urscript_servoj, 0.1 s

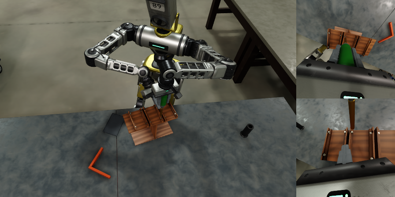R joints 90 19 -95 117 -129 54 55, 396 112 980, 39 60 -70, 84 -54 1, 0. L joints 114 34 -93 88 -70 101 98, 457 146 1115, 0 0 -100, 67 -75 0, 33. Torso joints 400. Base. Camera 1042 269 1880, -59 -20 -78, -36 93 3
servoj([1.5663, 0.3256, -1.6662, 2.0456, -2.2525, 0.9400, 0.9636]) # right
rq_move(255) # right
servoj([1.9961, 0.5858, -1.6173, 1.5428, -1.2177, 1.7672, 1.7115]) # left
rq_move(178) # left
set_torso([0.400])
set_base([0.000, 0.000, 0.0000])

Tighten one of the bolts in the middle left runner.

servoj([1.5611, 0.3210, -1.6738, 2.0373, -2.2486, 0.9408, 0.9614]) # right
servoj([2.0254, 0.5702, -1.5998, 1.4999, -1.1957, 1.8096, 1.6966]) # left
rq_move(255) # left
set_base([0.000, 0.000, 0.0001])
